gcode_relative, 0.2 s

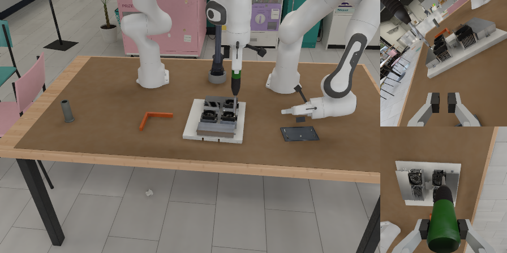R 486 106 320, -1 1 -100, 100 0 -1, 37. L 454 319 100, -1 -98 -20, -83 12 -55, 11. Camera 1746 107 939, -80 -12 -59, -13 99 -3

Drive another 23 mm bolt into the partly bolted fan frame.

T1 G91 G1 X0.0 Y-1.1 Z-0.9 A0.0 B0.0 C0.0 S0.0
T2 G91 G1 X0.8 Y2.3 Z-1.4 A2.7 B-7.4 C-2.1 S10.8
